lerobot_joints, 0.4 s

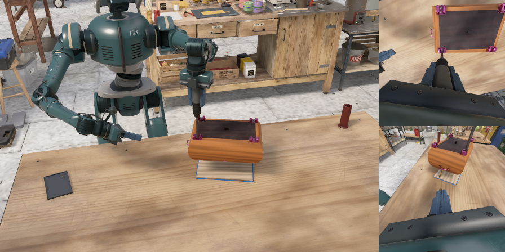R joints 59 24 -64 69 -61 60 -90, 530 23 183, -8 89 -45, 94 22 27, 2. L joints 91 25 -61 52 72 -113 -9, 601 246 348, 1 0 -100, 54 84 0, 32. Torso joints 409. Base. Camera 1783 12 994, -84 15 -53, 19 98 -3
{"right_j1.pos": 59.2, "right_j2.pos": 23.7, "right_j3.pos": -64.4, "right_j4.pos": 69.3, "right_j5.pos": -61.4, "right_j6.pos": 60.4, "right_j7.pos": -90.2, "right_grip.pos": 1, "left_j1.pos": 91.2, "left_j2.pos": 24.5, "left_j3.pos": -60.8, "left_j4.pos": 51.9, "left_j5.pos": 71.6, "left_j6.pos": -113.0, "left_j7.pos": -8.7, "left_grip.pos": 29, "t1.pos": 409.4, "forward.pos": 0.0, "left.pos": 0.0, "turn_left.pos": 0.0}

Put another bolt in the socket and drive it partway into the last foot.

{"right_j1.pos": 54.9, "right_j2.pos": 13.9, "right_j3.pos": -59.8, "right_j4.pos": 67.3, "right_j5.pos": -53.9, "right_j6.pos": 53.6, "right_j7.pos": -83.0, "right_grip.pos": 0, "left_j1.pos": 90.7, "left_j2.pos": 24.3, "left_j3.pos": -61.1, "left_j4.pos": 51.1, "left_j5.pos": 71.4, "left_j6.pos": -112.6, "left_j7.pos": -9.2, "left_grip.pos": 0, "t1.pos": 409.1, "forward.pos": 0.0, "left.pos": 0.2, "turn_left.pos": 0.0}
